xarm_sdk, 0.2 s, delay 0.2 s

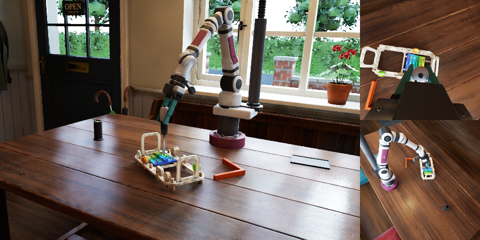R 391 -123 177, 38 -19 -91, -47 -88 -1, 35. Camera 1375 488 471, -85 -46 -24, -49 87 3
arm.set_servo_cartesian([390.6, -122.6, 177.4, -179.4, -24.9, -28.1])
arm.set_gripper_position(368)

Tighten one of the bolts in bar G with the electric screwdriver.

arm.set_servo_cartesian([388.8, -122.4, 174.4, -179.4, -24.9, -28.1])
arm.set_gripper_position(263)
